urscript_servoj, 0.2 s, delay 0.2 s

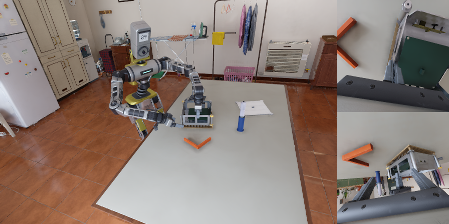R joints 65 33 -66 65 -64 61 -68, 574 -78 125, 11 81 -57, -99 13 0, 97. L joints 88 9 -98 44 -83 83 -102, 587 100 100, -3 -3 -100, -70 71 0, 1. Torso joints 364. Base. Camera 1448 -722 873, -71 47 -52, 60 80 -9
servoj([1.1311, 0.5694, -1.1522, 1.1405, -1.1121, 1.0627, -1.1839]) # right
rq_move(29) # right
servoj([1.5354, 0.1575, -1.7173, 0.7603, -1.4506, 1.4477, -1.7743]) # left
rq_move(252) # left
set_torso([0.364])
set_base([0.000, 0.000, 0.0000])

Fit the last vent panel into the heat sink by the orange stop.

servoj([1.1308, 0.5699, -1.1521, 1.1414, -1.1122, 1.0624, -1.1838]) # right
servoj([1.5346, 0.1596, -1.7177, 0.7651, -1.4515, 1.4450, -1.7715]) # left
rq_move(217) # left
set_base([0.000, 0.000, -0.0001])
